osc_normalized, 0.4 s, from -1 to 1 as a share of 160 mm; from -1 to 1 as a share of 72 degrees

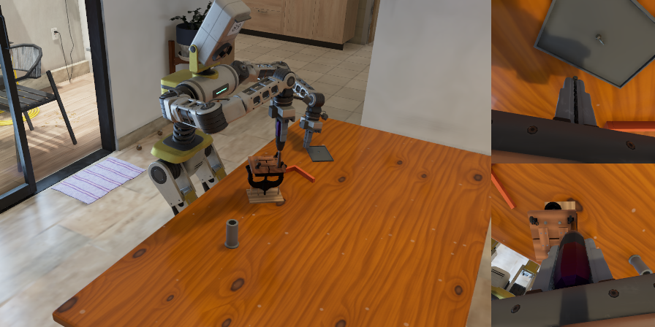R 429 -113 276, 1 1 -100, 76 -65 0, 32. L 364 328 41, -3 -22 -97, 81 -57 11, 2. Base. Camera 1055 -1539 993, -42 78 -47, 87 49 3

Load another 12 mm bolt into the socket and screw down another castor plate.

[0.000, 0.001, -0.008, 0.000, 0.000, 0.000, 0.60, -0.124, -0.325, 0.081, -0.222, -0.123, -0.440, 1.00, 0.000, 0.000, 0.000]
